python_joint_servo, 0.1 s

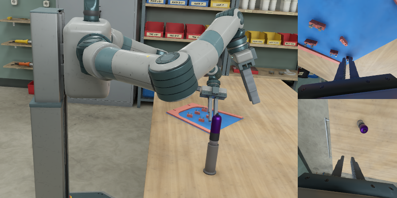R joints 100 67 -76 118 -100 99 -122, 585 -419 312, 40 -14 -90, 19 98 -6, 27. L joints 66 34 -74 82 -76 69 -55, 641 72 31, -13 -62 -77, 99 -10 -9, 12. Torso joints 639. Base. Camera 103 -1354 632, 14 93 -33, 99 -13 6
right.servo_j([1.742, 1.166, -1.328, 2.057, -1.741, 1.729, -2.125])
right.gripper.move(0.027)
left.servo_j([1.149, 0.594, -1.293, 1.438, -1.320, 1.196, -0.960])
left.gripper.move(0.012)
torso.move(0.639)
base.move(0.000, 0.000, 0.000)

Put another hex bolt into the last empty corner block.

left.servo_j([1.154, 0.597, -1.292, 1.443, -1.319, 1.199, -0.955])
